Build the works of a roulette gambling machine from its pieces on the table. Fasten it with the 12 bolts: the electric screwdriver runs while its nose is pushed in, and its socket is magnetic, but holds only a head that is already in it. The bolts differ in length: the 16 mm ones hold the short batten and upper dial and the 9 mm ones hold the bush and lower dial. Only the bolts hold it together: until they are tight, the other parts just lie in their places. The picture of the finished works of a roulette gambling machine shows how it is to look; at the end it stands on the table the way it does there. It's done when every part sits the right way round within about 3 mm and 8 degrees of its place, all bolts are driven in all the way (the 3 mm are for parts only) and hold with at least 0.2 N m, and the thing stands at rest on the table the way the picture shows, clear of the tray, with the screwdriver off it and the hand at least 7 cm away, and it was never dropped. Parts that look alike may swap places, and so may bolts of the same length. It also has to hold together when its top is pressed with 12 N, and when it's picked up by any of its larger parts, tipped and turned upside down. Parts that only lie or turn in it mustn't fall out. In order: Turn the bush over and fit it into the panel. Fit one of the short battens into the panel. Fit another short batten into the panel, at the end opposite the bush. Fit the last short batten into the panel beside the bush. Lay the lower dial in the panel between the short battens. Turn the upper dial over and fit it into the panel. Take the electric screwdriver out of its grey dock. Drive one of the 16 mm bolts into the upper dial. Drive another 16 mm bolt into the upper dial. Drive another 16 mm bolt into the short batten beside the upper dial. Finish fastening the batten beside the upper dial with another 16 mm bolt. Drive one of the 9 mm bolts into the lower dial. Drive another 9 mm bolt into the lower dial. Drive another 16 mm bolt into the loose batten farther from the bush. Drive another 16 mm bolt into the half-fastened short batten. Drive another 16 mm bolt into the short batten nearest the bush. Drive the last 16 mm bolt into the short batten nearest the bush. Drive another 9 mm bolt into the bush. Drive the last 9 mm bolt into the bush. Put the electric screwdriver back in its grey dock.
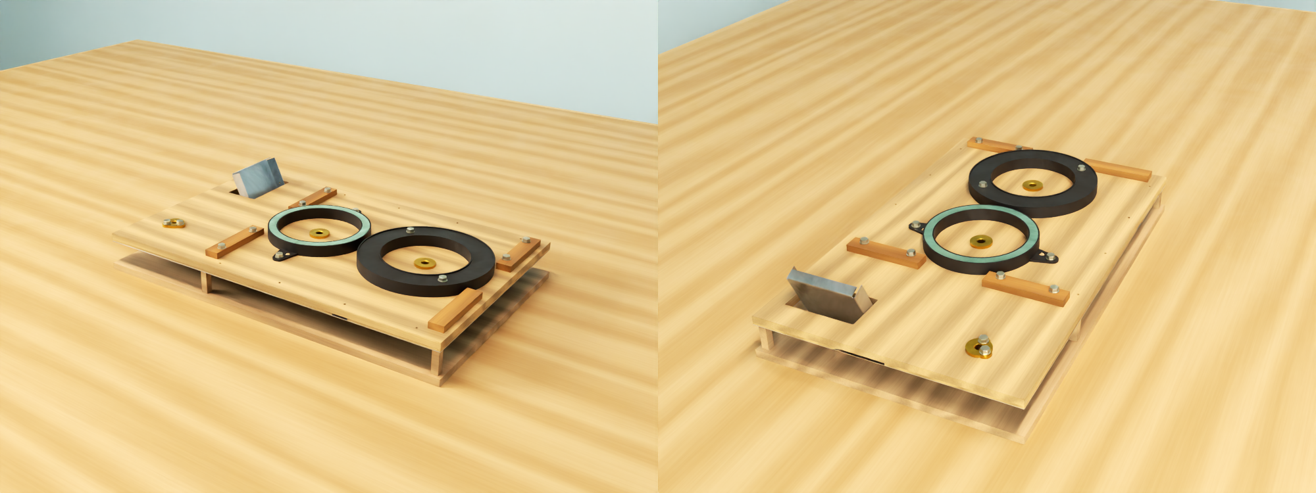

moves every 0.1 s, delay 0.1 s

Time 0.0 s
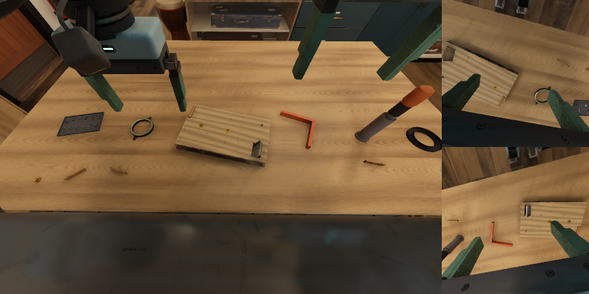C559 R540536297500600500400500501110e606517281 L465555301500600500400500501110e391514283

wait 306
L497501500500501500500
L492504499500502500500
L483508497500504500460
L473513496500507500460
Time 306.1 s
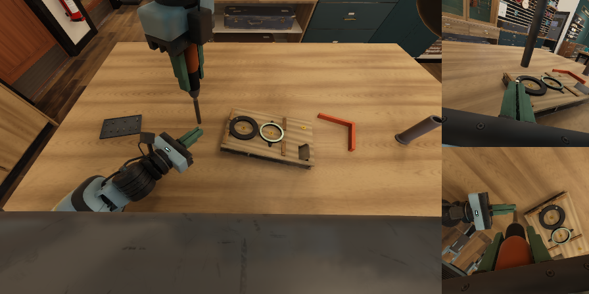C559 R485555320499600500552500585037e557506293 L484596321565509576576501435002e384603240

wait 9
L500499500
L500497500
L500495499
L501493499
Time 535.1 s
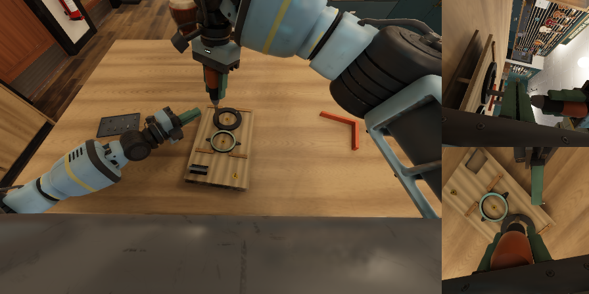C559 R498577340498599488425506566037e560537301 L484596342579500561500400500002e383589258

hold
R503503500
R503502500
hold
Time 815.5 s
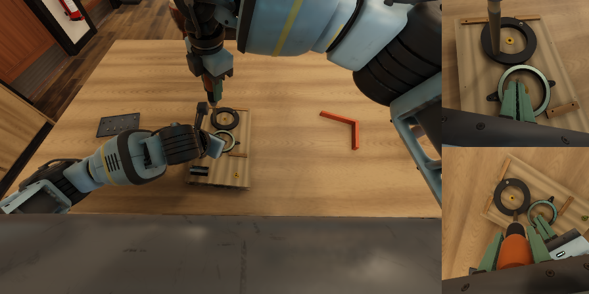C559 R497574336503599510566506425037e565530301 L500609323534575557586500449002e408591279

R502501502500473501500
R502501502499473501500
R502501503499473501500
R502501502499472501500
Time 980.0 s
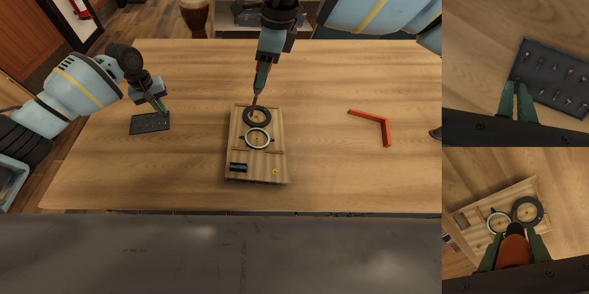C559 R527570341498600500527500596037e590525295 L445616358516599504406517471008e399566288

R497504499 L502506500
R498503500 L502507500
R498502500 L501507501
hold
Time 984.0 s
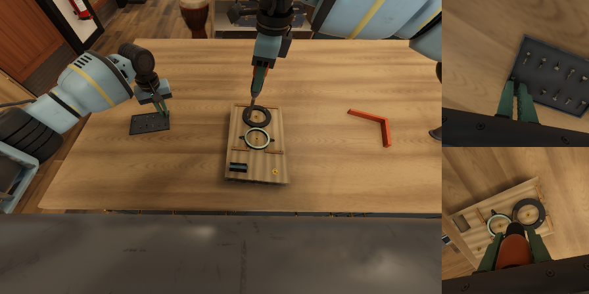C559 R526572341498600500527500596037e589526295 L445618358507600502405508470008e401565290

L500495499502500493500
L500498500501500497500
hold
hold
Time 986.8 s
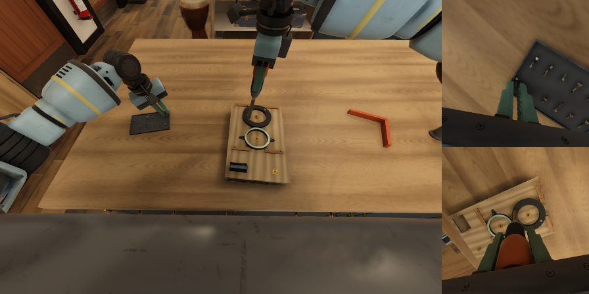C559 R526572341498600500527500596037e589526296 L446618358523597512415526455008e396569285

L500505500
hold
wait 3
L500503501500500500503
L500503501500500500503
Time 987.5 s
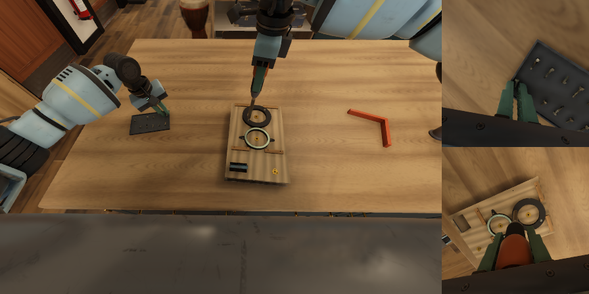C559 R526572341498600500527500596037e589526296 L446619358523597513415526455008e396569285

L500503500500500500496
hold
hold
hold
hold
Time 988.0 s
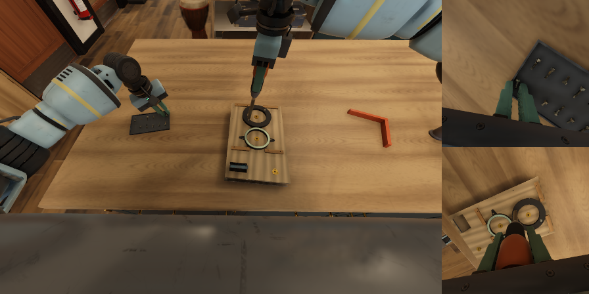C559 R526572341498600500527500596037e589526296 L446619358523597513415526454003e395569284

hold
L501502501
L500502501
L499502500
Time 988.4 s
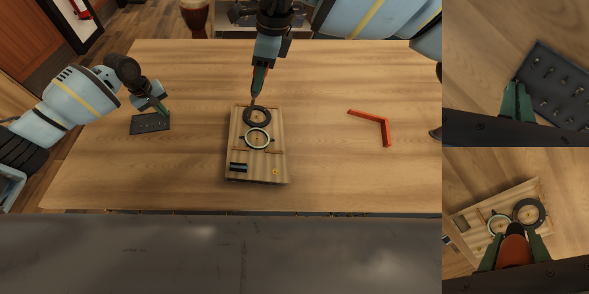C559 R526572341498600500527500596037e589526296 L446619358523597512415526454003e395569285

L498502500
L497502499
L496502499
L495503499
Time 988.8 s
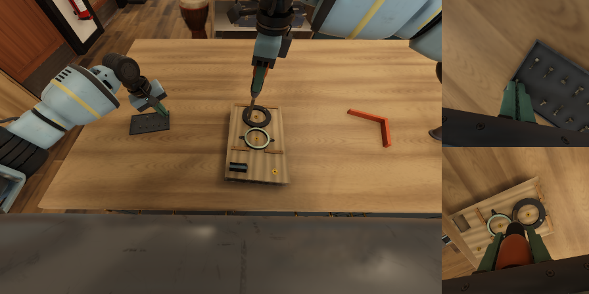C559 R526572341498600500527500596037e589526296 L446619358524596513415527455003e395569284

L494502499
L494502498499500501500
L495503498496500506500
L496504499493500513500
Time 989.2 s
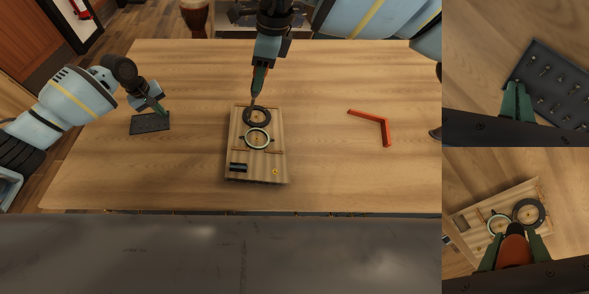C559 R526572341498600500527500596037e589526296 L444619358523597512415526454003e395569284

L497504500492500516500
L497504500492500516500
L497503500494500511500
hold
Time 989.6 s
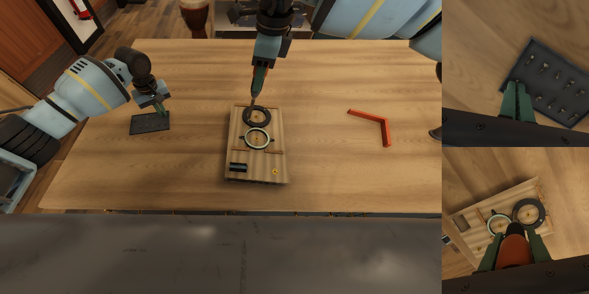C559 R526572341498600500527500596037e589526296 L444620358502600501412502453003e404565291

hold
L498502499500500500495
hold
hold
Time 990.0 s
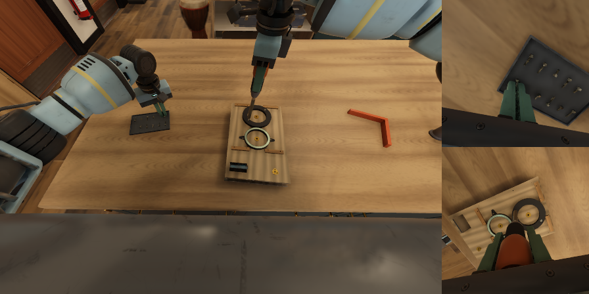C559 R526572341498600500527500596037e589526296 L444620358500600500412500452002e404565291

L499502500
hold
hold
hold
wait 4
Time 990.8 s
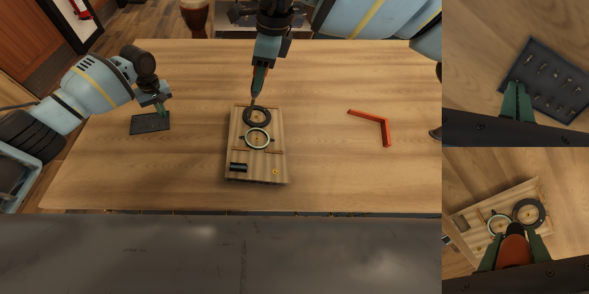C559 R526572341498600500527500596037e589526296 L443620358500600500412500452002e405565291

hold
hold
hold
hold
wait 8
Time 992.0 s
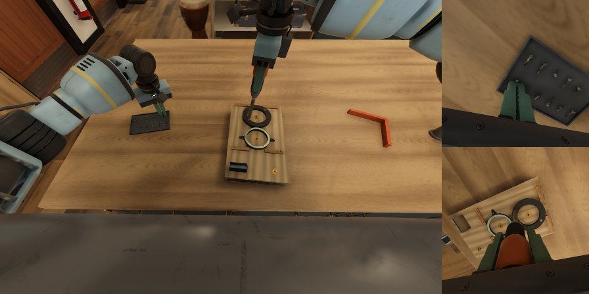C559 R526572341498600500527500596037e589526296 L443620358500600500412500452002e405565291

hold
hold
hold
hold
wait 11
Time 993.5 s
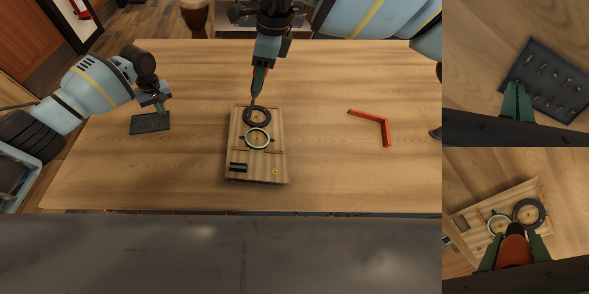C559 R526572341498600500527500596037e589526296 L443620358500600500412500452002e405565291

hold
hold
hold
hold
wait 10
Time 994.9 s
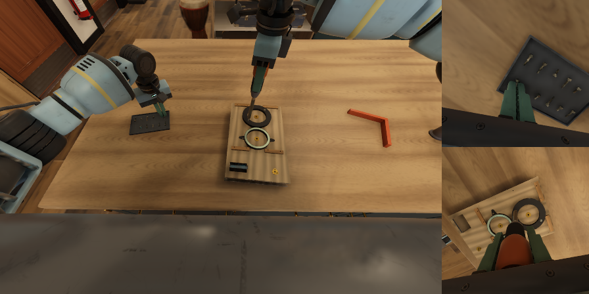C559 R526572341498600500527500596037e589526296 L443620358500600500412500452002e405565291

hold
hold
hold
hold
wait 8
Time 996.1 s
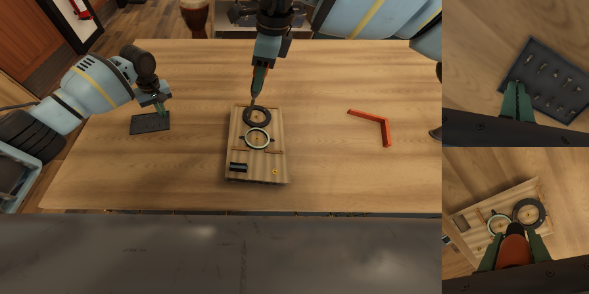C559 R526572341498600500527500596037e589526296 L443620358500600500412500452002e405565291

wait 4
R500500501
R500502501
R500503500
R499503500
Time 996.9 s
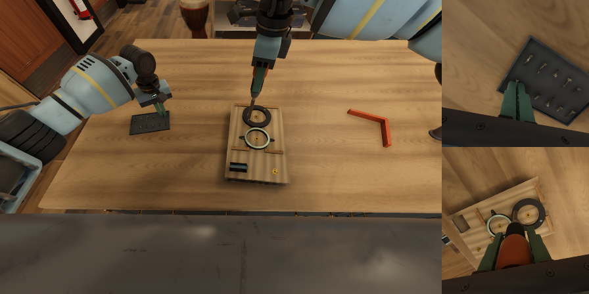C559 R526573341498600500527500596037e589527296 L443620358500600500412500452002e405565291

hold
R500499500
hold
hold
hold
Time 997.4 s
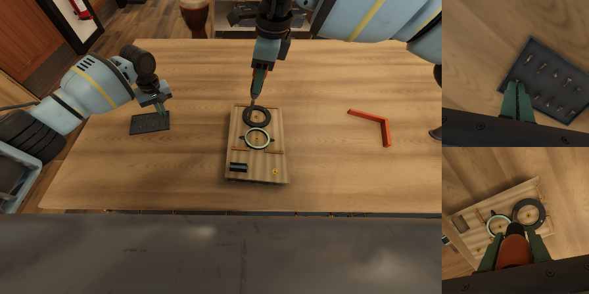C559 R526573341498600500527500596037e589527296 L443620358500600500412500452002e405565291

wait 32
R499501500
R499504500
R500505500
R500505500
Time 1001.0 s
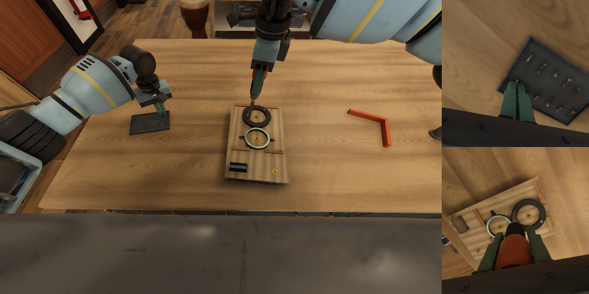C559 R526575341499600500527500596037e589528296 L443620358500600500412500452002e404565291

R500505500
R500506500
hold
hold
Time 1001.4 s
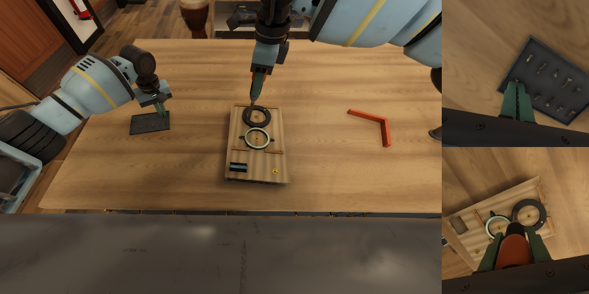C559 R526576341499600501527500596037e589528296 L443620358501600500412500452002e405565291

hold
R499505500
hold
hold
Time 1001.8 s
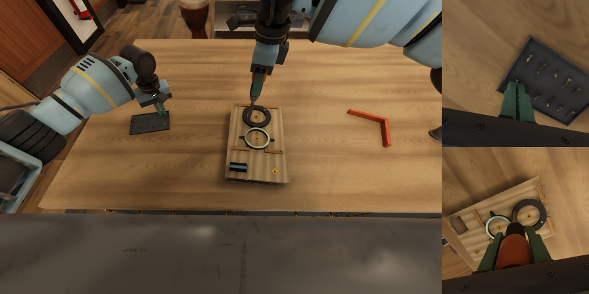C559 R526576341499600501527500596037e589528296 L443620358501600500412500452002e405565291

hold
hold
hold
hold
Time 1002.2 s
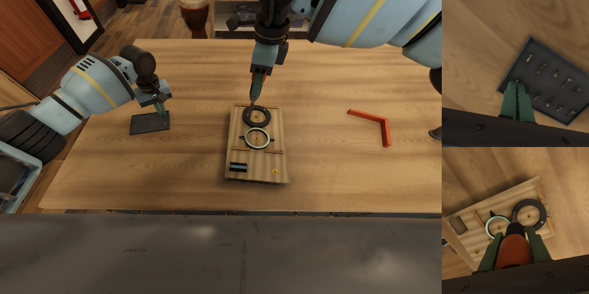C559 R526576341499600501527500596037e589528296 L443620358501600500412500452002e405565291

Re500518502
R500505500
hold
hold
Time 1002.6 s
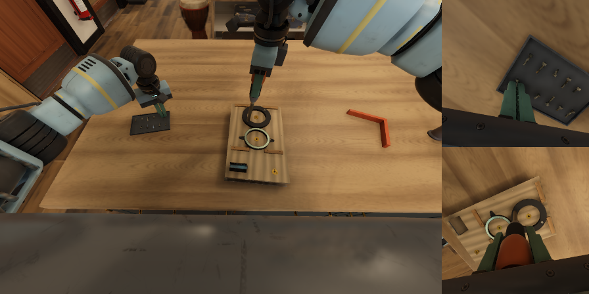C558 R523574342499600501527500596037e586530297 L440618358500600500412500452002e402563291

hold
R500505500
hold
hold
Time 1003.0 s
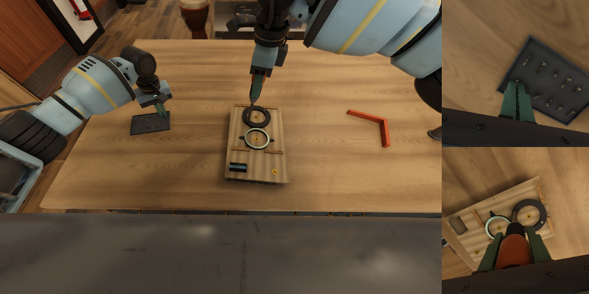C558 R523574342499600501527500596037e586531297 L440618358500600500412500452002e402563291

R499505500
L500499500
L500495500
R500505500 L501491501
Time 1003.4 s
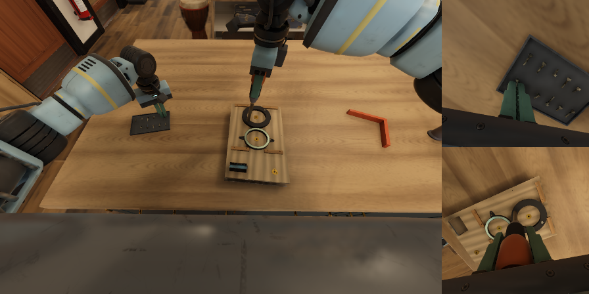C558 R523575342499600501527500596037e586531297 L440618358500600500412500452002e402563291

L502490500
L508489498500497498500
L516488496500492495500
L529488491499487492500e500501501
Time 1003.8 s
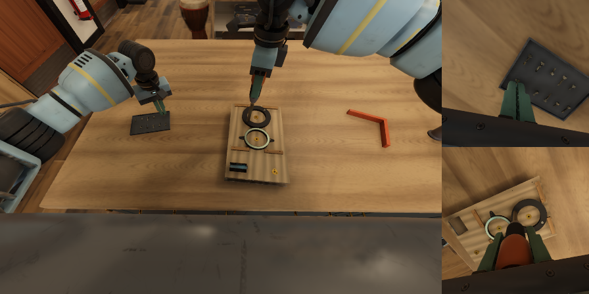C559 R523575342499600501527500596037e586531297 L444612357504600500415503447002e402562292

R500505500 L541490486497483489500
L550491483496480486500
L553493483496478485500
L553495482494477485500e508515498
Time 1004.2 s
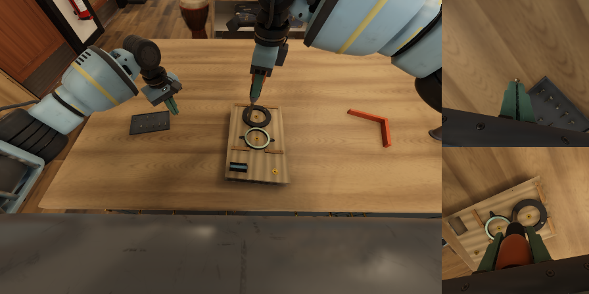C559 R526577341499600501527500596037e589533297 L465610351520598499432513428002e407568291

R500505500 L553496481493477484500
R500505500 L552496481491478484500
L552494481490479485500
L552493481489480485500
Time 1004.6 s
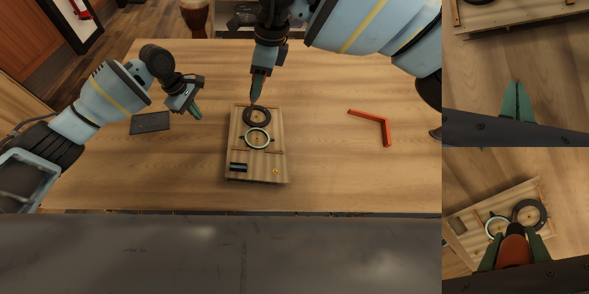C559 R526576341499600501527500596037e589533297 L488608342543590499464515408002e412576290

R500505500 L552493480488481485500e516517496
L545496483489483487500
L535502487491487490500
R499506500 L523509491494491493500
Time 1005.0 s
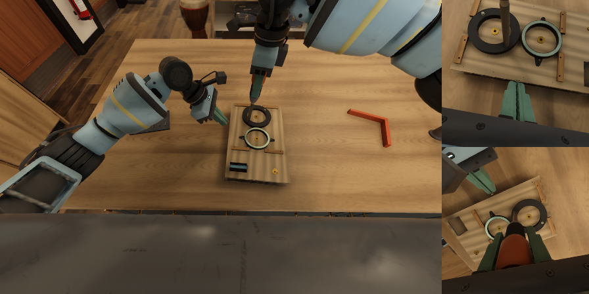C559 R526577341499600501527500596037e589533297 L510606334562579499495502400002e419583288

L512512496497495496500
L504512499
L500509500
L500505500
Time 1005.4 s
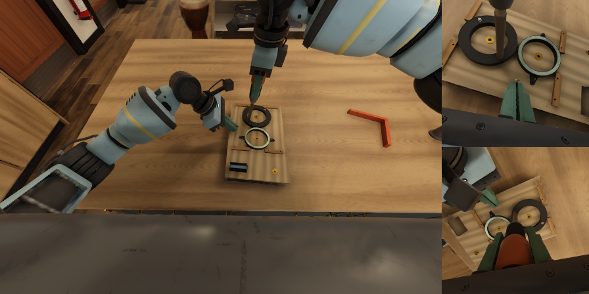C559 R526577341499600501527500596037e589533297 L514610333564576499499500400002e420587286

hold
R500505500 L500503500
hold
R500506500
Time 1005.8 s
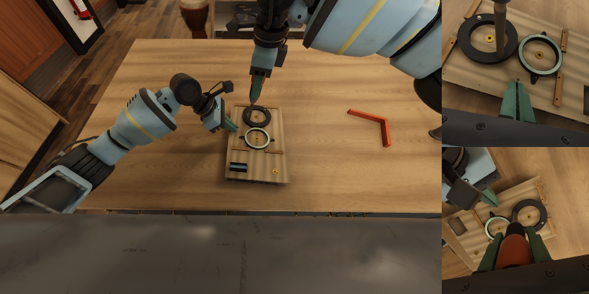C559 R526577341499600501527500596037e589533297 L514611333565576500500500400002e420587286

hold
hold
hold
hold
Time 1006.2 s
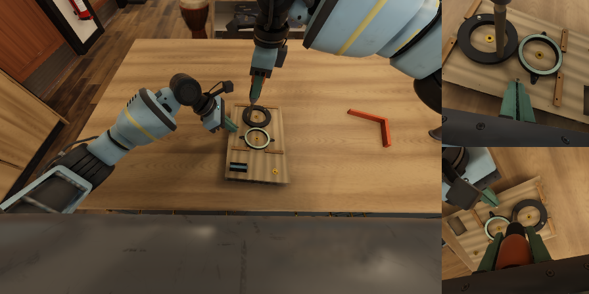C559 R526577341499600501527500596037e589533297 L514611333565576500500500400002e420587286

hold
hold
hold
hold
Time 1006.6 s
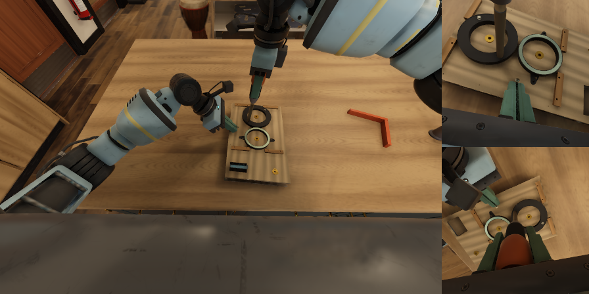C559 R526577341499600501527500596037e589533297 L514611333565576500500500400002e420587286

hold
hold
hold
hold
